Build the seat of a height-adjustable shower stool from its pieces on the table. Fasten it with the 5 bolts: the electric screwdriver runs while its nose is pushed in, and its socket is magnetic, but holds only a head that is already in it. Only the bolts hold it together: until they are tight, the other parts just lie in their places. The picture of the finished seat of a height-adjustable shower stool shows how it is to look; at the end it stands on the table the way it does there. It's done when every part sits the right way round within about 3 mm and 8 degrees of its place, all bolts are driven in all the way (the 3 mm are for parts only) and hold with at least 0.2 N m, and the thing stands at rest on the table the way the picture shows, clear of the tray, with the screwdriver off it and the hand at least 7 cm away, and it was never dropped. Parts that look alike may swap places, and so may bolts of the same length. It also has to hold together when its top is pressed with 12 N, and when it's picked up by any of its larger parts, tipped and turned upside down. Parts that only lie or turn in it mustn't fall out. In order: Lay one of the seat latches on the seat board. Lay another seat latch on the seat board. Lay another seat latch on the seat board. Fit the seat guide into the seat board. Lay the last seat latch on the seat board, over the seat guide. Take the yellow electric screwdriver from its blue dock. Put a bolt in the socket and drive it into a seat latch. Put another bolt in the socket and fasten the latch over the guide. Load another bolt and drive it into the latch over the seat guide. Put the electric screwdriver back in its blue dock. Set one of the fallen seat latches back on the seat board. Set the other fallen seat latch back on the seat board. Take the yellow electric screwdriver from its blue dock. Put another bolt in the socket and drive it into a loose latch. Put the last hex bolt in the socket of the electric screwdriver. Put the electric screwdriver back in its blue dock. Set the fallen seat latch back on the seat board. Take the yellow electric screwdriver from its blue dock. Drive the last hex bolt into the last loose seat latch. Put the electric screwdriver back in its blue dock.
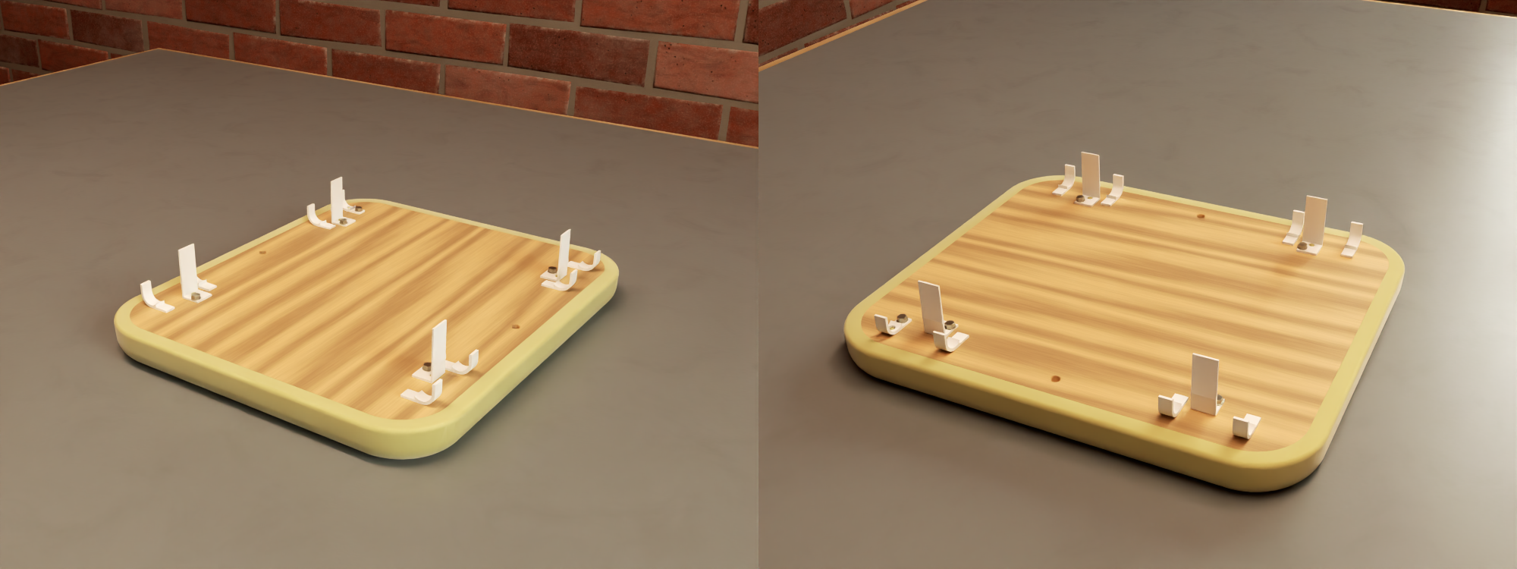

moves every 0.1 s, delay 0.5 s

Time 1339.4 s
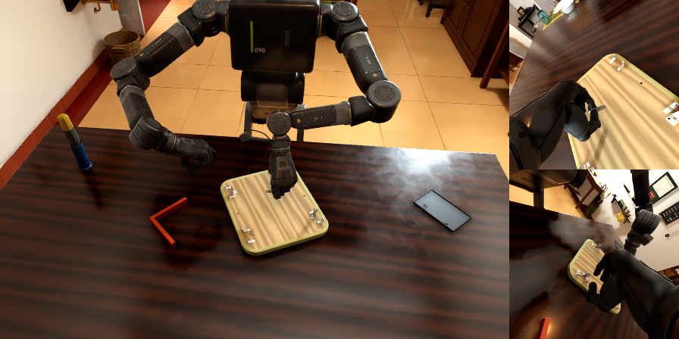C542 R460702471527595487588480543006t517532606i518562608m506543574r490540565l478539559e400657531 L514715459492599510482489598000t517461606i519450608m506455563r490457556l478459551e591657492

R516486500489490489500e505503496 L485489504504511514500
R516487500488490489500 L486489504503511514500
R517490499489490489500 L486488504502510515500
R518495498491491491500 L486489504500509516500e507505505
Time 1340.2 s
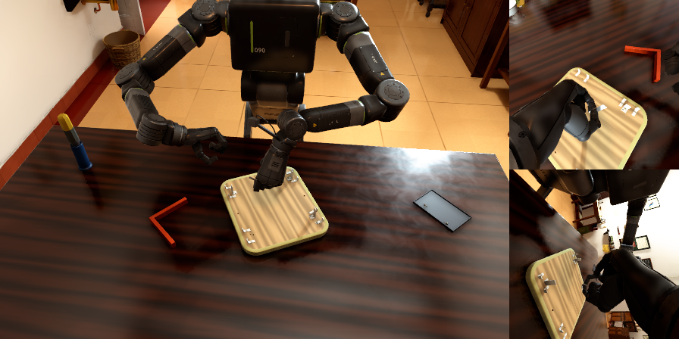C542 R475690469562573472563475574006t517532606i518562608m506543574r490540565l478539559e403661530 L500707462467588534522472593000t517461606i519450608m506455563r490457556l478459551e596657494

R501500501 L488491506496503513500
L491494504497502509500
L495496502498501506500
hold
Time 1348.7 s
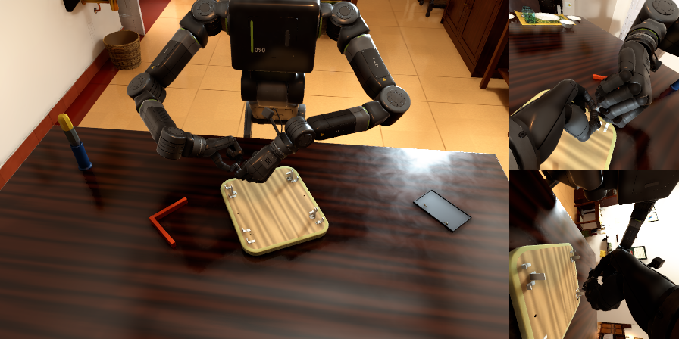C542 R488696466567568472556477579000t517538606i520551607m507544565r490541557l479540552e412667524 L488699465439571536545493589000t517462606i519449608m506455563r490457556l478459551e600665499

Lt500506500m500501507r500502507l501502506
Lt500501500m500500506l500501504
Lm500499504r500500503l500500503
Lr500500502l500500502
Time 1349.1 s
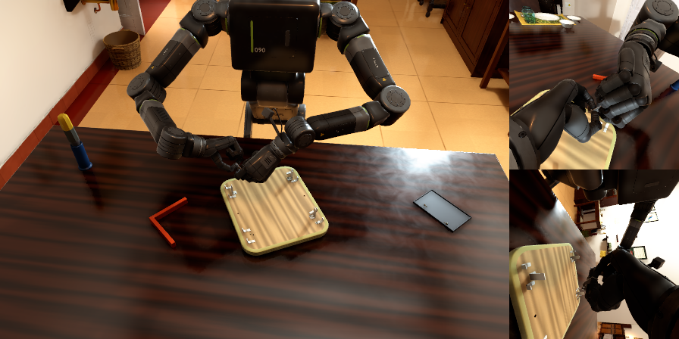C542 R488696466567568472556477579000t517538606i520551607m506545563r490542556l478541551e412667524 L488699465439571536545493589001t518466606i519445608m506455563r490457556l478459551e600665499

Lm500500501r500500502l501501502
Lm500500501
Lr500500501l500500501
hold
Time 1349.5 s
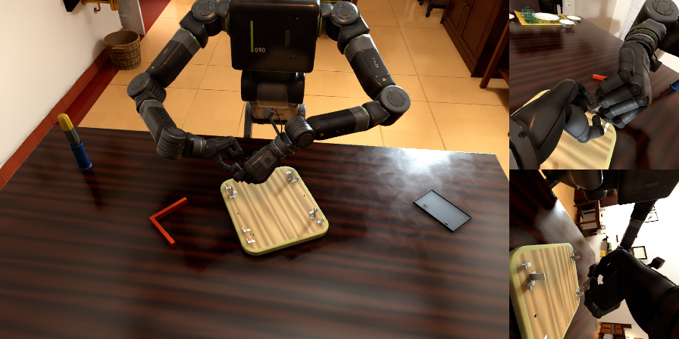C542 R488696466567568472556477579000t517538606i520551607m507545563r490543556l478542551e412667524 L488699465439571536545493589013t518473606i517433608m506457572r490460563l478460557e600665499

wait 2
Rt501508495i501493495l500500501 L502498500
Rt502512492i502489492 L508494497
Rt502513492 L512491494
Rt502514492i502488492 L513491493
Rl501500500 L510493495
hold
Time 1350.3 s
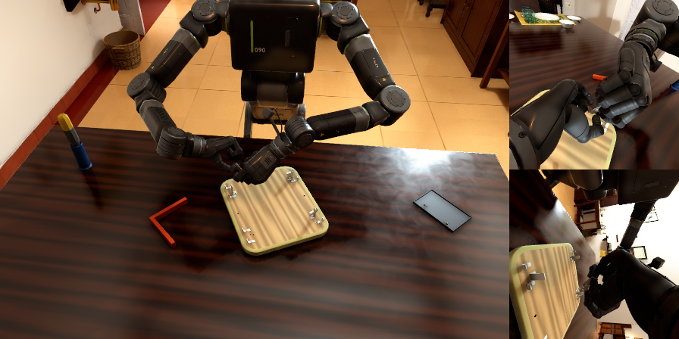C542 R488696466567568472556477579000t517538606i520551607m507545563r490543556l478542551e412667524 L488699465439571536545493589013t518473606i517433608m506457574r490459566l479461559e600665499

hold
hold
hold
hold
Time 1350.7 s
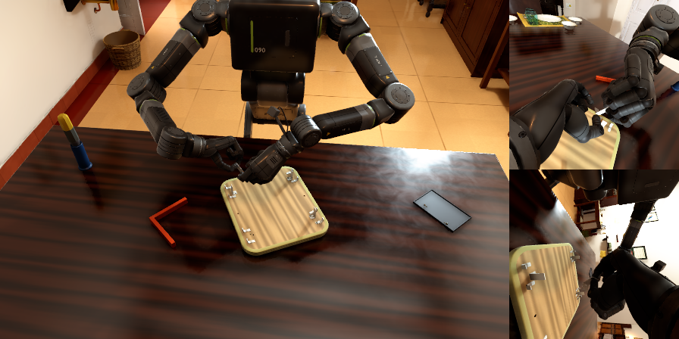C542 R488696466567568472556477579000t517539606i519551607m507545563r490543556l478542551e412667524 L492696462439571536545493589013t518473606i517433608m506457574r490459566l479461559e603663499

hold
hold
hold
hold
hold
hold
hold
Ri503487491
hold
hold
hold
hold
hold
hold
hold
hold
hold
hold
hold
hold
hold
hold
hold
hold
hold
Rt503514492
hold
hold
hold
hold
hold
hold
hold
hold
Ri503487490
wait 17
Rt504513493
hold
hold
hold
hold
hold
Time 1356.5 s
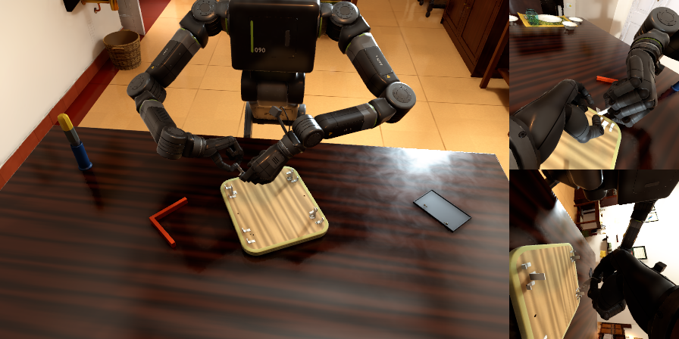C542 R488696466567568472556477579000t517539606i519551607m507545563r490543556l478542551e412667524 L493696462439571536545493589013t518473606i517433608m506457574r490459566l479461559e604662499

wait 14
B500503500
B500512500
B500524500
B500536500
B499546500
B499554500
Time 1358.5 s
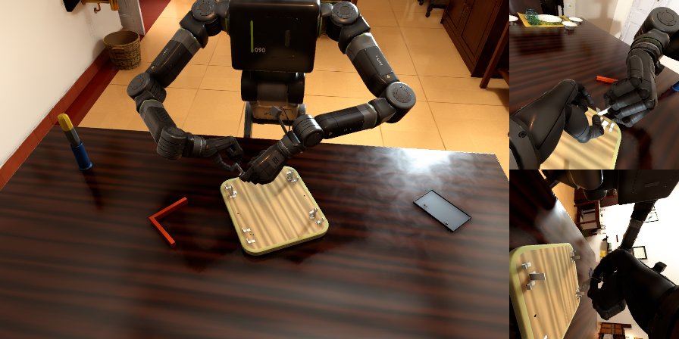C542 R488696466567568472556477579000t517539606i519551607m507545563r490543556l478542551e412667524 L493696462439571536545493589013t518473606i517433608m506457574r490459566l479461559e604662499

B500559500
B500561500
B499563499
B499561499
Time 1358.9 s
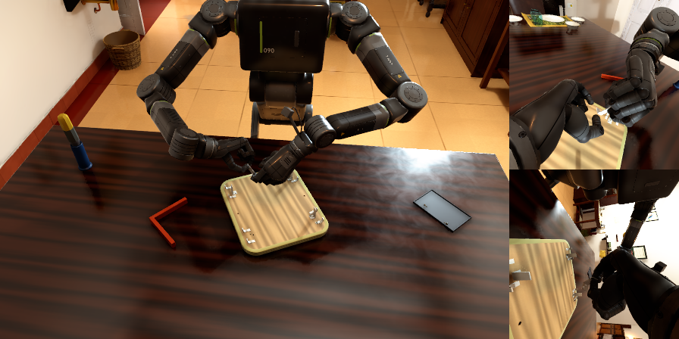C542 R499697464568568472556477579000t517539606i519551607m507545563r490543556l478542551e421667523 L504696460440571536545493589013t518473606i517433608m506457574r490459566l479461559e613662499

B500556500
B500551500
B500542500
B500532500
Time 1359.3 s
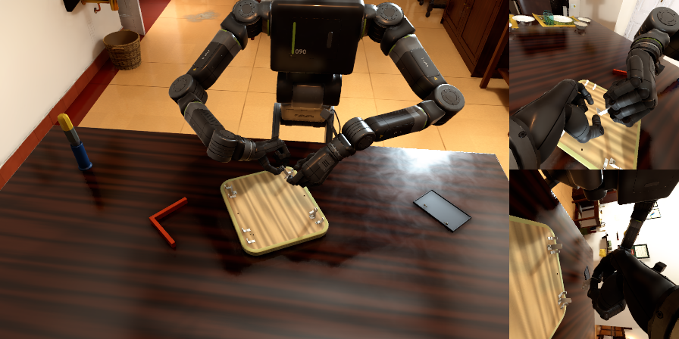C542 R525696462567568472556477579000t517539606i519551607m507545563r490543556l478542551e446667521 L530696458439571536545493589013t518473606i517433608m506457574r490459566l479461559e638662496

B500520500
hold
hold
L498499501
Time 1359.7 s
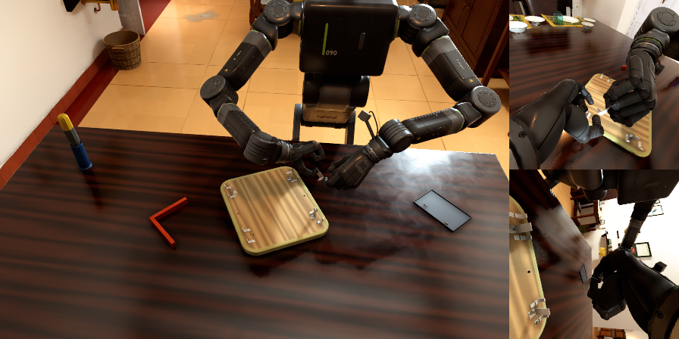C542 R549696459567569472557477579000t517539606i519551607m507545563r490543556l478542551e470667519 L554696455439571536545493589013t518473606i517433608m506457574r490459566l479461559e662662493

hold
hold
hold
hold
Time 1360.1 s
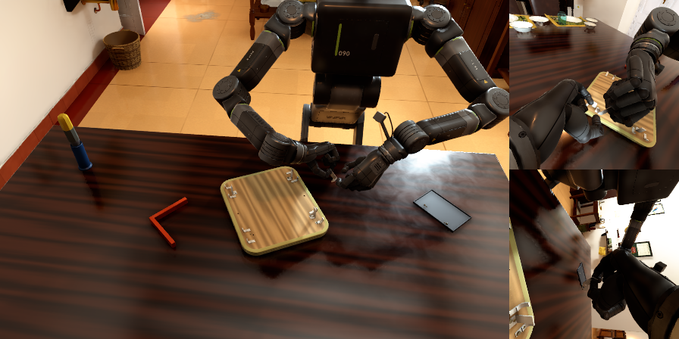C542 R556696459567569472556477579000t517539606i519551607m507545563r490543556l478542551e480667518 L561696455439571536545493589013t518473606i517433608m506457574r490459566l479461559e671662492

hold
hold
hold
hold
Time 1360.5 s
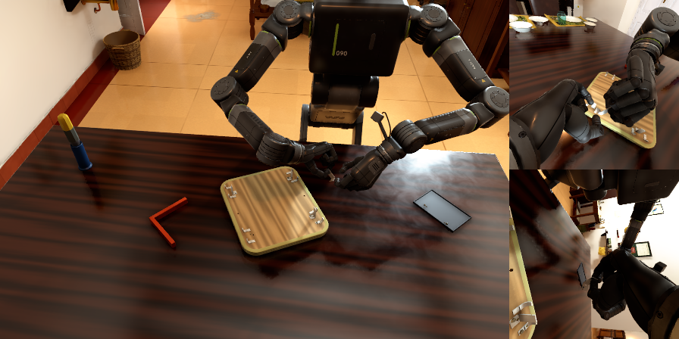C542 R555696459567568472556477579000t517539606i519551607m507545563r490543556l478542551e479667518 L560696455439571536545493589013t518473606i517433608m506457574r490459566l479461559e671662492

hold
hold
hold
hold
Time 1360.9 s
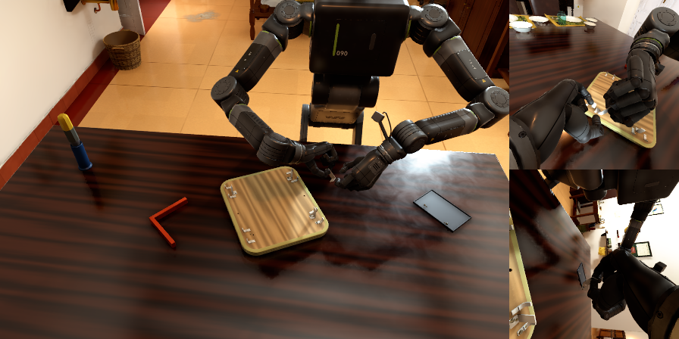C542 R555696459567568472556477579000t517539606i519551607m507545563r490543556l478542551e480667518 L560696455439571536545493589013t518473606i517433608m506457574r490459566l479461559e671662492

hold
Ri503487489
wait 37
R498501504503502503500
R496504506506505507500t504513494
R494506508508508510500
R493506509510509511500
R492507510510510512500t504513493
R492507509510510512500
R492507509511510512500
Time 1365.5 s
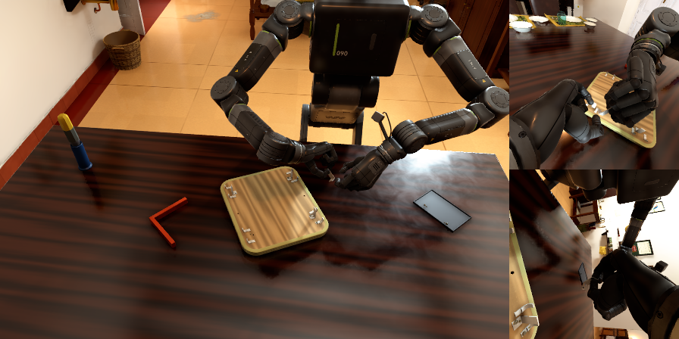C542 R554697459565571473559476577000t517539606i519551607m507545563r490543556l478542551e479666518 L560696455439571536545493589013t518473606i517433608m506457574r490459566l479461559e671662492

R493506508511511512500
R493506508510511512500t502513493
R492505507509511512500
R492505506509512511500
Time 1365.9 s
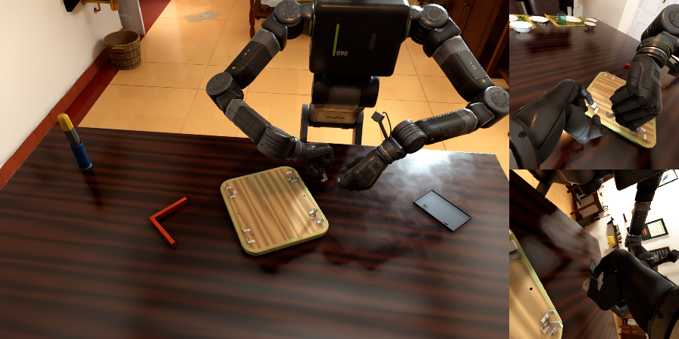C542 R550701463548584475572477565000t518539607i519551607m507545563r490543556l478542551e476664520 L560696455439571536545493589013t518473606i517433608m506457574r490459566l479461559e671662492

R491505505509513511500e494491500
R491505505509513511500
R492505505508513511500
R493505504507513510500
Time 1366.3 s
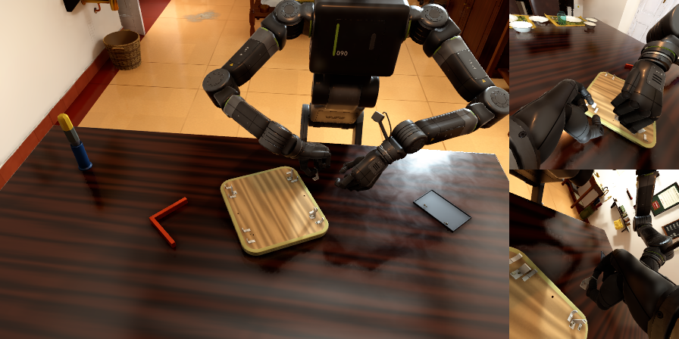C542 R546704467529594483585482549000t520539607i520550607m507545563r490543556l478542551e473662521 L560696455439571536545493589013t518473606i517433608m506457574r490459566l479461559e671662492

R492504504507514510500
R491504503507514510500
R492503502507514510500
R493503501506515510500i503488491
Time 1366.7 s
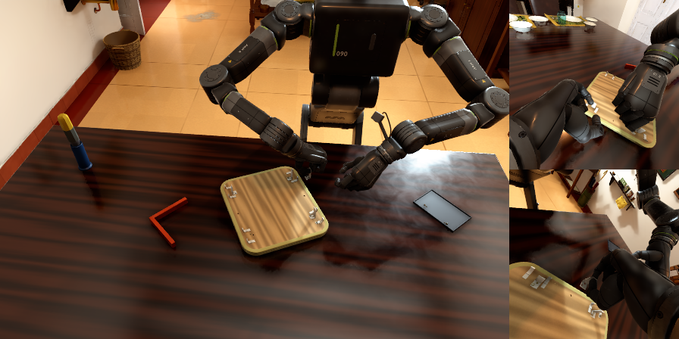C542 R542707469511599492595492530000t519539607i520550607m507545563r490543556l478542551e470658521 L560696455439571536545493589013t518473606i517433608m506457574r490459566l479461559e671663492

R493504501506515510500t501513493
R492504501506515510500
R492503501505515509500
R493502500504516509500e499493498
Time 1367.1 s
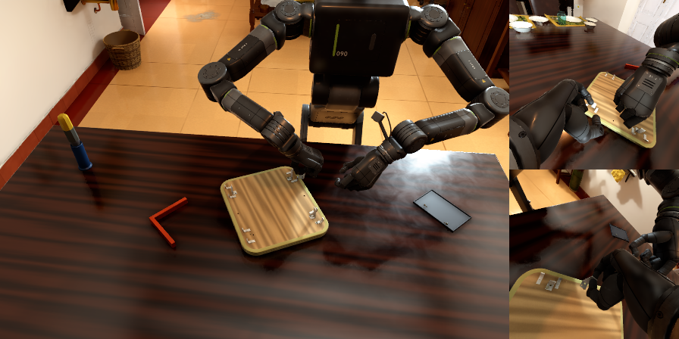C542 R537709471496600502599504510000t519539607i520550607m507545563r490543556l478542551e469656521 L560696455439571536545493589013t518473606i517433608m506457574r490459566l479461559e671663492

R493503499504516509500
R493503497503517509500
R493503497503516508500
R493503497503516508500
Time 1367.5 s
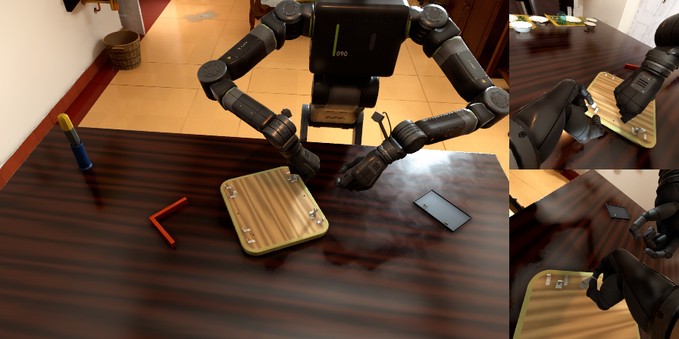C542 R534711471483598513598518488000t519539607i519550607m507545563r490543556l478542551e469655521 L560696455439571536545493589013t518473606i517433608m506457574r490459566l479461559e671663492

R493503497503517508500
R493502496502517508500
R493502495502517508500
R493502495501517508500
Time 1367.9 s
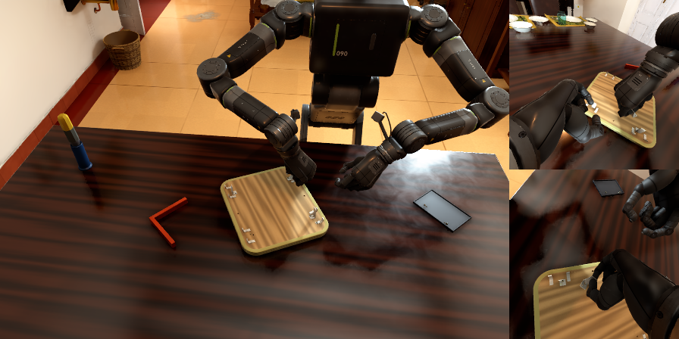C542 R530712471476594523589531467000t519539607i519550607m507545563r490543556l478542551e469652520 L560696455439571536545493589013t518473606i517433608m506457574r490459566l479461559e671662492

R493502495501518508500t500513492
R492501495500517507500
R492501495500517507500e501494498
R492500495499517507500
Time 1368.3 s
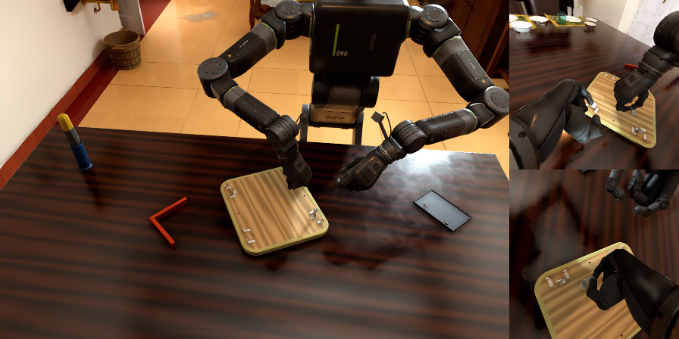C542 R527714469473590534574542448000t519539607i519550607m507545563r490543556l478542551e469651519 L560696455439571536545493589013t518473606i517433608m506457574r490459566l479461559e671663492

R493499494498518507500
R493500495498518507500 L498503498497501496500
R494500495498518506500 L494506494494502492500
R493500495498517506500 L491508491492503489500
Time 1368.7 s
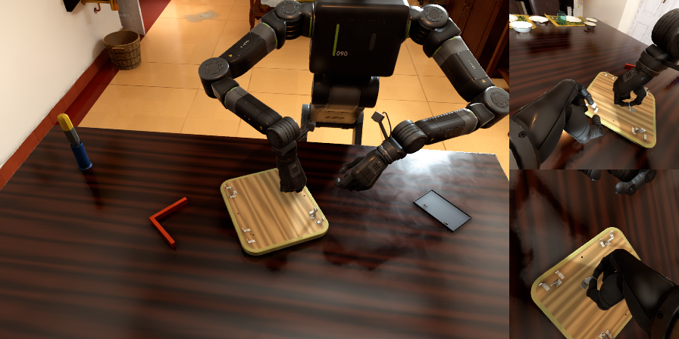C542 R524715467473587542554549432000t519539607i519550607m507545563r490543556l478542551e470651518 L560696455439571536545493589013t518473606i517433608m506457574r490459566l479461559e671663492

R492500494498518506500 L490511490490504487500
R491500494497518506500 L490511490489504486500
R491500493496517506500 L489513490489503485500
R492500493496517506500 L489512490489503486500
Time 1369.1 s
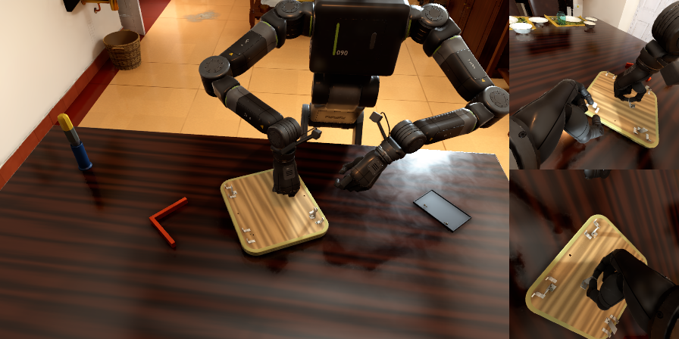C542 R521715464476585547529552420000t519539607i519550607m507545563r490543556l478542551e470649517 L560697454442574535546494589013t518473606i517433608m506457574r490459566l479461559e670662492

R493500492496517506500 L490513489489504486500
R493500491495517506500 L491512489489504485500
R492499490494517505500 L491512489489504486500
R491499490494517505500e503498496 L490512490489504487500
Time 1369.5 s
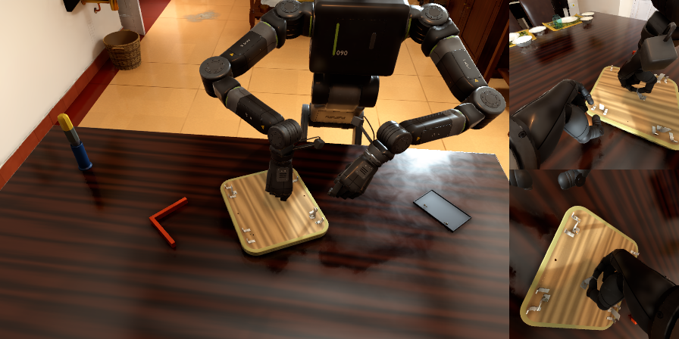C542 R518716461482585549503550413000t519539607i519550607m507545563r490543556l478542551e471649517 L556702449460588526550497587013t518473606i517433608m506457574r490459566l479461559e662659487

R492499489494517505500 L491512491490503487500
R492499489493517505500t500513492 L493509492492502489500
R492498488493517505500 L496505494494502493500
R491498488492517505500 L499502498496501496500
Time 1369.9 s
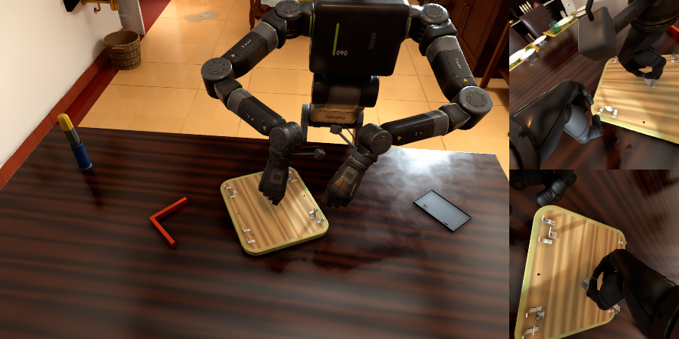C542 R515716457487587547476543413000t519539607i519550607m507545563r490543556l478542551e472650515 L552708444481597513554499584013t518473606i517433608m506457574r490459566l479461559e650657484

R492498488492516505500
R491498488492516505500
R491497487492516505500
R490497487491516505500
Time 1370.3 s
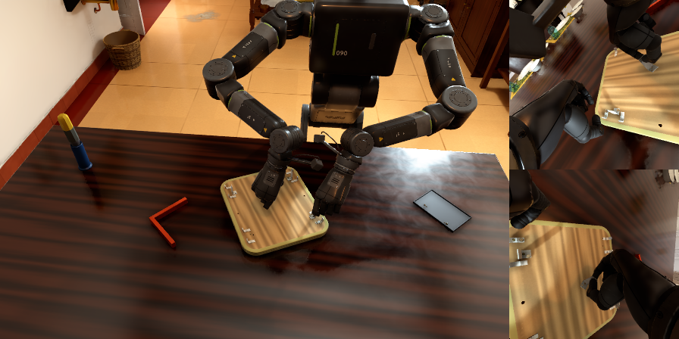C542 R511717451493591541452533418000t519539607i519550607m507545563r490543556l478542551e474649514 L548713439498600501558500582013t518473606i517433608m506457574r490459566l479461559e639655482

R491496487490516504500
R490496488490516504500e506499495
R489496487490515504500
R490496486489515504500
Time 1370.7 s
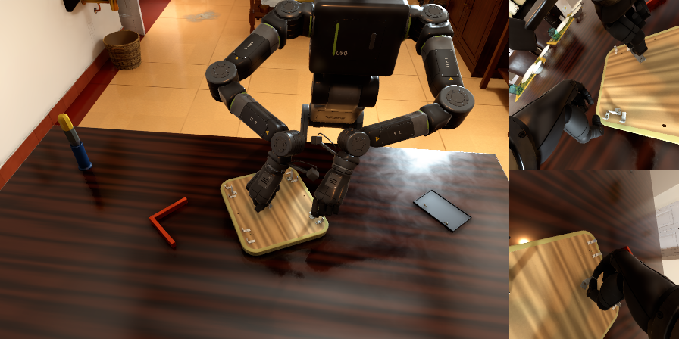C542 R506716445495595531432520429000t519539607i519550607m507545563r490543556l478542551e476650512 L548714438500600499558501581013t518473606i517433608m506457574r490459566l479461559e637655482

R491496486489515504500
R490495485489515505500t499513491
R491495485490515505500
R493502488491513504500 L501499501
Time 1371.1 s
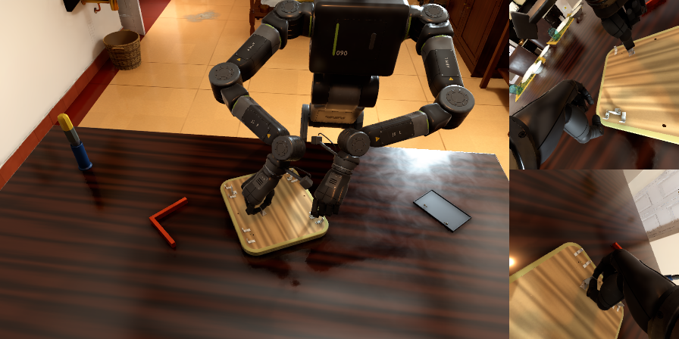C542 R502715438496598519416507446000t519539607i519550607m507545563r490543556l478542551e478651510 L548714438500600499558501581013t518473606i517433608m506457574r490459566l479461559e637655482

R495511492493509503500
R497517496496505502500
R499516499 L500499501
R501511501
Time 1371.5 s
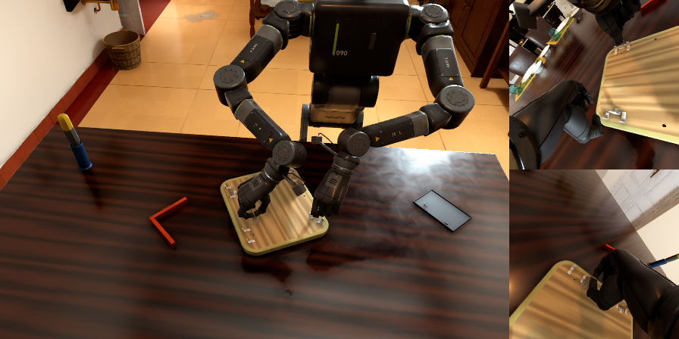C542 R497714431493600504406495465000t519539607i519550607m507545563r490543556l478542551e482652508 L548714438500600499558501581013t518473606i517433608m506457574r490459566l479461559e637655482

R501503501
hold
hold
hold
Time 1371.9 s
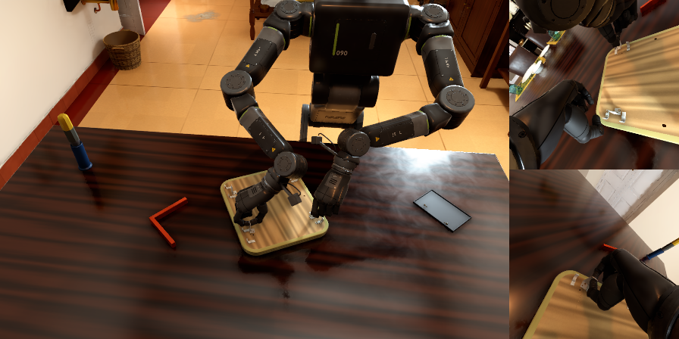C542 R494719427489599497403489477000t519539607i519550607m507545563r490543556l478542551e487655506 L548714438500600499558501581013t518473606i517433608m506457574r490459566l479461559e637655482

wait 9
Rt499514491
hold
hold
hold
hold
hold
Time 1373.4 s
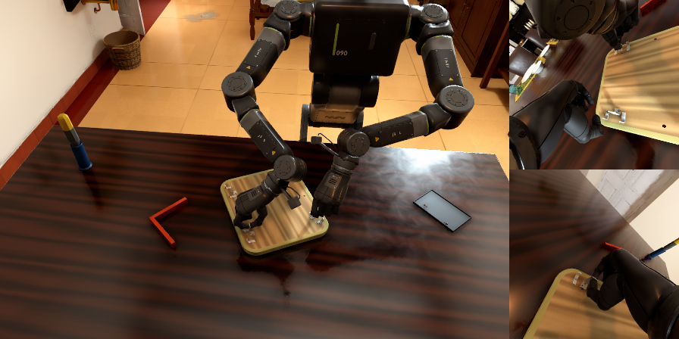C542 R494721427489599497403489477000t519539607i519550607m507545563r490543556l478542551e488656506 L548714438500600499558501581013t518473606i517433608m506457574r490459566l479461559e637655482

hold
hold
hold
Ri503488491
